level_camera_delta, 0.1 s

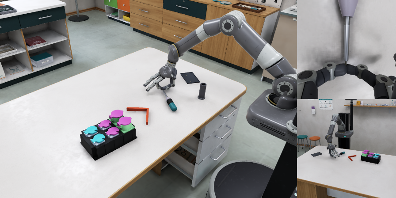R 99 895 1399, -26 96 -7, -93 -27 -25, 0, tips 0 -10 158, 30 112 167, 0 6 160, -30 113 166. Base. Camera 915, 1 57 82, 100 -1 0

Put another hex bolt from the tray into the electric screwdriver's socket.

R501500501500500500500t500502499i500501500m500499500r500500499 B500500500
